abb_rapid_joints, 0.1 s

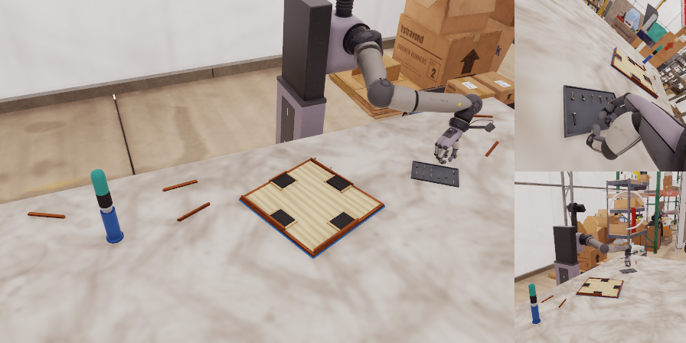R joints 107 118 67 99 -125 -113 157, 151 -591 25, 3 -21 -98, -99 -11 -1, 4, tips 14 27 90, 15 52 91, 6 36 62, -8 34 55. Torso joints 660. Base. Camera -847 -1494 914, 27 74 -61, 94 -35 0
MoveAbsJ [107.3,118.1,67.2,99.0,-125.0,-113.4,156.6], vmax, fine, tool0;
g_MoveTo 4.3;
Set_thumb [14.4,27.1,90.3];
Set_index [14.9,51.9,91.5];
Set_middle [5.5,36.1,62.4];
Set_ring [-8.3,33.9,55.4];
Set_torso [660.3];
Set_base [0.0,0.0,0.0];

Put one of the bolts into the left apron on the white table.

MoveAbsJ [106.3,120.5,68.9,95.1,-126.2,-112.3,155.6], vmax, fine, tool0;
g_MoveTo 4.1;
Set_thumb [14.5,27.1,90.3];
Set_index [14.7,51.8,91.5];
Set_middle [5.5,36.2,62.6];
Set_ring [-8.3,33.8,55.1];
